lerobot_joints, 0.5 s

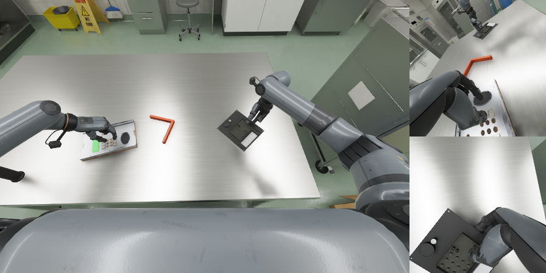R joints 37 46 -45 84 66 -86 81, 553 -217 39, -48 52 -71, 48 -52 -71, 27, tips 17 25 124, 26 69 125, 6 69 124, -13 40 67. L joints -6 81 -13 103 111 -51 -62, 447 415 70, 0 0 -100, -52 86 0, 11, tips 17 -27 124, 25 -66 125, 6 -44 75, -13 -40 66. Torso joints 670. Base. Head 0 60. Camera 117 0 648, 50 0 -87, 0 -100 0
{"right_j1.pos": 36.7, "right_j2.pos": 45.9, "right_j3.pos": -44.6, "right_j4.pos": 84.4, "right_j5.pos": 66.2, "right_j6.pos": -86.5, "right_j7.pos": 81.3, "right_grip.pos": 28, "right_thumb_x.pos": 16.7, "right_thumb_y.pos": 25.2, "right_thumb_z.pos": 123.8, "right_index_x.pos": 25.5, "right_index_y.pos": 68.9, "right_index_z.pos": 124.8, "right_middle_x.pos": 5.6, "right_middle_y.pos": 69.1, "right_middle_z.pos": 124.3, "right_ring_x.pos": -13.1, "right_ring_y.pos": 40.5, "right_ring_z.pos": 66.6, "left_j1.pos": -6.1, "left_j2.pos": 81.4, "left_j3.pos": -13.4, "left_j4.pos": 102.7, "left_j5.pos": 110.6, "left_j6.pos": -50.9, "left_j7.pos": -61.9, "left_grip.pos": 11, "left_thumb_x.pos": 17.1, "left_thumb_y.pos": -27.3, "left_thumb_z.pos": 123.7, "left_index_x.pos": 25.2, "left_index_y.pos": -65.7, "left_index_z.pos": 125.0, "left_middle_x.pos": 5.6, "left_middle_y.pos": -43.5, "left_middle_z.pos": 74.7, "left_ring_x.pos": -13.1, "left_ring_y.pos": -40.3, "left_ring_z.pos": 66.4, "t1.pos": 670.3, "forward.pos": 0.0, "left.pos": 0.0, "turn_left.pos": 0.0, "pan.pos": -0.1, "tilt.pos": 59.9}

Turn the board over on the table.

{"right_j1.pos": 36.7, "right_j2.pos": 47.9, "right_j3.pos": -42.7, "right_j4.pos": 89.5, "right_j5.pos": 67.5, "right_j6.pos": -89.6, "right_j7.pos": 83.9, "right_grip.pos": 18, "right_thumb_x.pos": 17.7, "right_thumb_y.pos": 33.7, "right_thumb_z.pos": 121.8, "right_index_x.pos": 25.5, "right_index_y.pos": 64.7, "right_index_z.pos": 123.8, "right_middle_x.pos": 5.6, "right_middle_y.pos": 66.2, "right_middle_z.pos": 123.3, "right_ring_x.pos": -13.1, "right_ring_y.pos": 40.5, "right_ring_z.pos": 64.6, "left_j1.pos": -6.1, "left_j2.pos": 81.4, "left_j3.pos": -13.4, "left_j4.pos": 102.7, "left_j5.pos": 110.6, "left_j6.pos": -50.9, "left_j7.pos": -61.9, "left_grip.pos": 11, "left_thumb_x.pos": 17.2, "left_thumb_y.pos": -27.4, "left_thumb_z.pos": 123.7, "left_index_x.pos": 25.1, "left_index_y.pos": -66.3, "left_index_z.pos": 125.0, "left_middle_x.pos": 5.6, "left_middle_y.pos": -43.6, "left_middle_z.pos": 74.1, "left_ring_x.pos": -13.2, "left_ring_y.pos": -40.3, "left_ring_z.pos": 66.5, "t1.pos": 670.3, "forward.pos": 0.0, "left.pos": 0.0, "turn_left.pos": 0.0, "pan.pos": -0.2, "tilt.pos": 59.9}
